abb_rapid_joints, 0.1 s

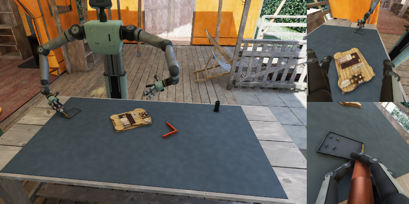R joints 33 67 -100 74 19 38 110, 429 -363 47, 45 72 -53, 87 -21 45, 25, tips 0 -13 143, 23 -9 143, 0 30 147, -23 -2 145. L joints 67 68 -92 61 -79 68 74, 451 399 272, 0 -91 -42, -100 0 0, 126, tips 0 76 145, 23 -102 130, 0 -74 147, -23 -102 129. Torso joints 872. Base. Camera 1808 554 987, -85 -6 -52, -7 100 0
T_ROB_R: MoveAbsJ [32.9,66.8,-99.8,73.8,18.7,38.5,110.1], vmax, fine, tool0;
T_ROB_R: g_MoveTo 25.2;
T_ROB_R: Set_thumb [0.0,-13.1,142.9];
T_ROB_R: Set_index [23.0,-8.6,143.1];
T_ROB_R: Set_middle [0.0,29.7,147.1];
T_ROB_R: Set_ring [-23.0,-2.1,144.9];
T_ROB_L: MoveAbsJ [66.7,67.6,-91.8,60.9,-79.2,67.7,74.3], vmax, fine, tool0;
T_ROB_L: g_MoveTo 126.1;
T_ROB_L: Set_thumb [0.0,76.1,145.4];
T_ROB_L: Set_index [23.0,-101.9,129.9];
T_ROB_L: Set_middle [0.0,-73.8,146.8];
T_ROB_L: Set_ring [-23.0,-102.5,129.0];
Set_torso [871.8];
Set_base [0.0,0.0,0.0];

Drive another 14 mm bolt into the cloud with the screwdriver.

T_ROB_R: MoveAbsJ [33.6,67.0,-101.5,74.9,20.4,36.0,100.8], vmax, fine, tool0;
T_ROB_R: g_MoveTo 10.2;
T_ROB_R: Set_thumb [0.0,9.7,130.9];
T_ROB_R: Set_index [23.0,-7.7,143.2];
T_ROB_R: Set_middle [0.0,-3.0,135.2];
T_ROB_R: Set_ring [-23.0,-5.4,143.5];
T_ROB_L: MoveAbsJ [67.0,67.3,-92.4,60.6,-79.4,68.0,73.9], vmax, fine, tool0;
T_ROB_L: Set_index [23.0,-103.3,128.3];
Set_base [0.0,0.2,0.0];
